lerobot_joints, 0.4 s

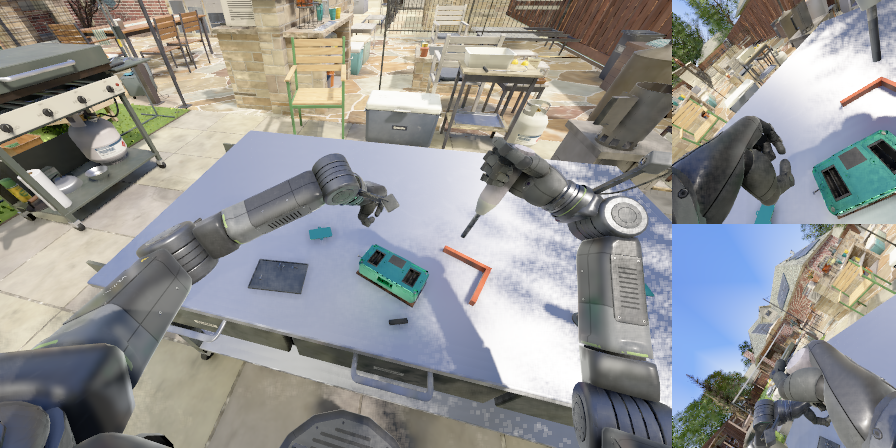R joints 41 22 -4 86 115 -64 33, 536 -139 373, -31 92 25, 95 30 9, 0, tips 37 65 103, 20 35 72, 5 33 72, -9 28 69, -21 28 68. L joints 66 27 -60 97 43 -72 38, 565 38 157, 7 -9 -99, -92 39 -10, 1, tips 18 -35 106, 19 -59 108, 7 -43 74, -10 -40 66, -22 -39 60. Torso joints 266. Base. Head 14 42. Camera 106 19 598, 68 17 -71, 23 -97 -2
{"right_j1.pos": 41.0, "right_j2.pos": 22.3, "right_j3.pos": -3.8, "right_j4.pos": 85.9, "right_j5.pos": 115.0, "right_j6.pos": -63.7, "right_j7.pos": 33.5, "right_grip.pos": 0, "right_thumb_x.pos": 36.7, "right_thumb_y.pos": 64.6, "right_thumb_z.pos": 102.6, "right_index_x.pos": 19.6, "right_index_y.pos": 34.8, "right_index_z.pos": 72.1, "right_middle_x.pos": 5.4, "right_middle_y.pos": 33.1, "right_middle_z.pos": 72.1, "right_ring_x.pos": -8.6, "right_ring_y.pos": 28.3, "right_ring_z.pos": 68.9, "right_little_x.pos": -20.8, "right_little_y.pos": 27.6, "right_little_z.pos": 68.1, "left_j1.pos": 66.0, "left_j2.pos": 26.5, "left_j3.pos": -60.2, "left_j4.pos": 97.2, "left_j5.pos": 43.2, "left_j6.pos": -71.7, "left_j7.pos": 38.3, "left_grip.pos": 1, "left_thumb_x.pos": 17.6, "left_thumb_y.pos": -35.4, "left_thumb_z.pos": 106.5, "left_index_x.pos": 18.6, "left_index_y.pos": -58.8, "left_index_z.pos": 107.6, "left_middle_x.pos": 6.6, "left_middle_y.pos": -43.2, "left_middle_z.pos": 74.1, "left_ring_x.pos": -10.2, "left_ring_y.pos": -40.0, "left_ring_z.pos": 65.9, "left_little_x.pos": -21.6, "left_little_y.pos": -38.9, "left_little_z.pos": 59.8, "t1.pos": 266.1, "forward.pos": 0.0, "left.pos": 0.0, "turn_left.pos": 0.0, "pan.pos": 13.5, "tilt.pos": 41.7}

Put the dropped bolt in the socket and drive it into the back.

{"right_j1.pos": 56.3, "right_j2.pos": 26.3, "right_j3.pos": -8.6, "right_j4.pos": 74.9, "right_j5.pos": 113.7, "right_j6.pos": -72.3, "right_j7.pos": 37.2, "right_grip.pos": 0, "right_thumb_x.pos": 33.7, "right_thumb_y.pos": 74.6, "right_thumb_z.pos": 95.6, "right_index_x.pos": 21.3, "right_index_y.pos": 43.7, "right_index_z.pos": 52.3, "right_middle_x.pos": 5.2, "right_middle_y.pos": 43.0, "right_middle_z.pos": 56.2, "right_ring_x.pos": -10.5, "right_ring_y.pos": 40.2, "right_ring_z.pos": 51.4, "right_little_x.pos": -22.9, "right_little_y.pos": 40.5, "right_little_z.pos": 46.1, "left_j1.pos": 62.1, "left_j2.pos": 25.6, "left_j3.pos": -63.9, "left_j4.pos": 96.1, "left_j5.pos": 31.5, "left_j6.pos": -79.7, "left_j7.pos": 55.4, "left_grip.pos": 1, "left_thumb_x.pos": 17.6, "left_thumb_y.pos": -35.4, "left_thumb_z.pos": 106.5, "left_index_x.pos": 18.6, "left_index_y.pos": -58.9, "left_index_z.pos": 107.6, "left_middle_x.pos": 6.5, "left_middle_y.pos": -43.3, "left_middle_z.pos": 73.3, "left_ring_x.pos": -10.2, "left_ring_y.pos": -40.0, "left_ring_z.pos": 66.0, "left_little_x.pos": -21.4, "left_little_y.pos": -38.9, "left_little_z.pos": 59.9, "t1.pos": 265.1, "forward.pos": 0.1, "left.pos": -0.1, "turn_left.pos": 0.0, "pan.pos": 13.5, "tilt.pos": 41.8}
